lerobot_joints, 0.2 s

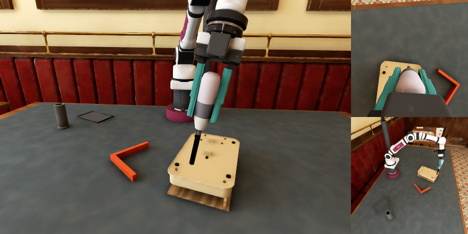R joints -11 45 58 -38 80 6, 556 45 214, 21 -20 -96, -25 -96 15, 33. Camera 898 12 334, -93 -5 -35, -6 100 1
{"j1.pos": -10.6, "j2.pos": 45.2, "j3.pos": 57.7, "j4.pos": -38.0, "j5.pos": 80.1, "j6.pos": 5.6, "grip.pos": 41}

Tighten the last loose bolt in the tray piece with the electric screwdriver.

{"j1.pos": -3.5, "j2.pos": 38.9, "j3.pos": 68.9, "j4.pos": -27.2, "j5.pos": 70.0, "j6.pos": 3.4, "grip.pos": 0}
